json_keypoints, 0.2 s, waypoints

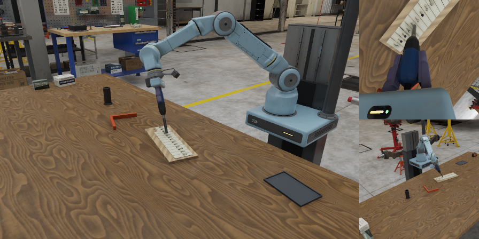R 635 -217 161, 12 45 -88, 68 61 40, 28. Base. Camera 1269 695 551, -58 -71 -40, -78 63 0
{"arm": {"points": [620.2, -271.0, 267.6, 618.2, -231.8, 151.7, 651.1, -202.3, 171.2]}, "base": [0.0, 0.0, 0.000]}

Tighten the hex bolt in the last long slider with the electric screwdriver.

{"arm": {"points": [625.4, -258.1, 280.6, 630.9, -217.8, 167.3, 644.7, -205.1, 174.3]}}
